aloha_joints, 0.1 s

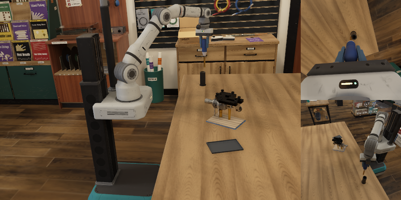R joints -48 41 59 -1 81 -22, 501 487 296, 0 -1 -100, -94 35 -1, 34. Torso joints 455. Base. Camera 529 -1617 758, -19 91 -38, 98 18 -7
[-0.838, 0.710, 1.029, -0.012, 1.417, -0.377, 0.31, 0.455, 0.000, 0.000, 0.000]

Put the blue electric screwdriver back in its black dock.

[-0.867, 0.736, 1.072, -0.010, 1.346, -0.347, 0.00, 0.455, 0.000, 0.000, 0.000]
